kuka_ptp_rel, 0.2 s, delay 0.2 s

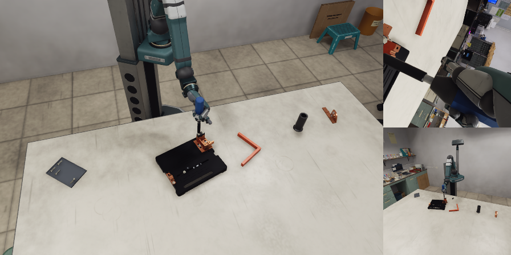R joints 53 30 126 -47 -75, 393 -495 198, -4 -92 -40, 100 -5 0, 0, tips 66 96 79, 21 32 81, 5 27 67. Torso joints 606. Base. Camera 589 -1201 1047, -18 62 -76, 96 29 0

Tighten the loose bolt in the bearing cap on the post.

PTP_REL {A1 0.03, A2 0.74, A3 -0.01, A4 -0.72, A5 -0.01}
GRIP(0.2)
